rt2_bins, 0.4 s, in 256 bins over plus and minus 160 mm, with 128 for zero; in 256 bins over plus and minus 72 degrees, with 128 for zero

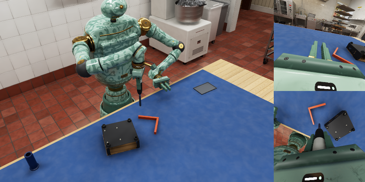R 521 -129 301, 0 0 -100, 68 -74 0, 30. L 470 134 127, 97 -25 1, -25 -97 0, 15. Base. Camera 1365 -722 1008, -67 46 -59, 59 81 -5

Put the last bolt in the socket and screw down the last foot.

0 146 59 128 129 128 97 255 128 128 128 128 128 128 221 128 128 128
